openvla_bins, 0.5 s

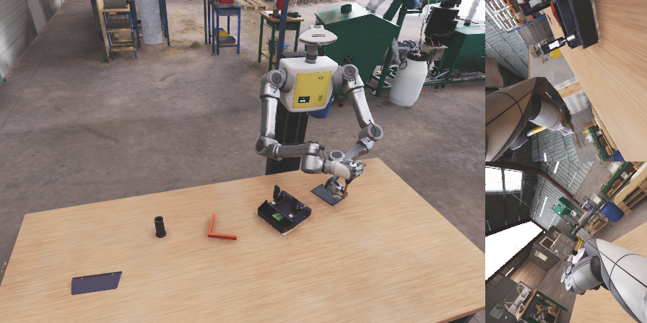R 534 12 1402, 91 -23 35, 41 52 -74, 0, tips 22 62 116, 22 39 76, 6 38 75, -10 34 69. L 467 170 1477, 43 71 -55, 89 -21 41, 0, tips 19 -45 122, 20 -56 123, 7 -49 68, -11 -46 61. Base. Camera 1892, 4 -81 -58

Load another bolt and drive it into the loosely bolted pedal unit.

128 128 128 128 128 128 0 128 128 128 128 128 128 128 128 128 128 128 128 128 127 127 128 128 128 1 128 128 128 128 128 128 128 128 128 128 128 128 128 128 128
